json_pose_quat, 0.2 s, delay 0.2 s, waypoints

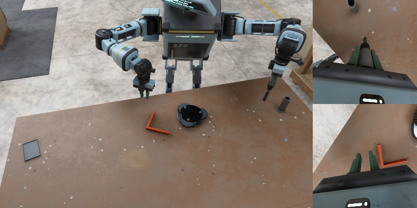R 505 -258 114, 0 0 -100, 31 95 0, 23. L 508 411 251, 1 0 -100, 93 -38 1, 31. Base. Camera 1470 -141 1078, -68 -4 -73, -4 100 -1
{"right": {"position": [0.505, -0.258, 0.114], "rotation": [0.002, -0.155, -0.988, -0.001], "gripper": 0.023}, "left": {"position": [0.508, 0.411, 0.251], "rotation": [0.003, 0.831, 0.557, 0.003], "gripper": 0.031}, "base": [0.000, 0.000, 0.000]}

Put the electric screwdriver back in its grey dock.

{"right": {"position": [0.504, -0.258, 0.114], "rotation": [-0.007, -0.156, -0.988, 0.000]}, "left": {"position": [0.488, 0.502, 0.265], "rotation": [0.003, 0.831, 0.557, 0.001], "gripper": 0.019}}
